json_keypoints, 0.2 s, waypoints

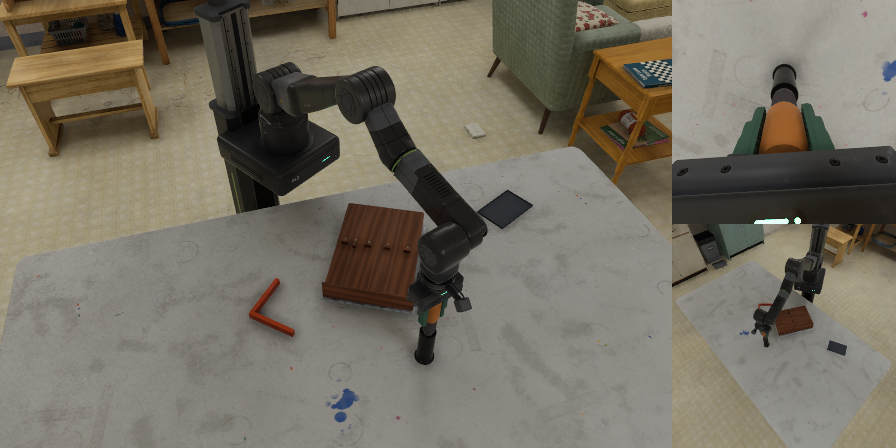R 765 -212 171, 0 0 -100, -26 -97 0, 37. Base. Camera 1118 -838 1172, -50 49 -71, 72 69 -3
{"arm": {"points": [765.0, -212.6, 291.3, 771.9, -185.0, 171.4, 757.3, -239.9, 171.3]}, "base": [0.0, 0.0, 0.000]}

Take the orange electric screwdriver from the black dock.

{"arm": {"points": [765.0, -213.8, 323.1, 767.3, -203.8, 203.1, 762.1, -223.2, 203.1]}, "base": [0.1, 0.1, 0.000]}
